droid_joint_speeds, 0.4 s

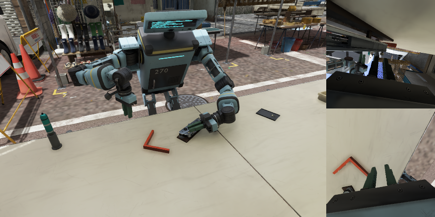R joints 104 68 -67 117 88 -99 108, 447 -347 893, 0 -1 -100, -87 -49 1, 24. L joints 84 12 -56 58 123 -61 95, 593 -59 827, -9 -97 -23, 100 -10 2, 14. Torso joints 355. Base. Camera 1265 -419 1413, -81 26 -52, 32 95 -3

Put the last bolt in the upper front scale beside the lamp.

[0.00, 0.00, 0.00, 0.00, 0.00, 0.00, 0.00, 0.78, 0.18, 0.44, -0.14, 0.44, -0.17, -0.08, -0.03, 0.88, 0.001, 0.000, 0.000, 0.000]
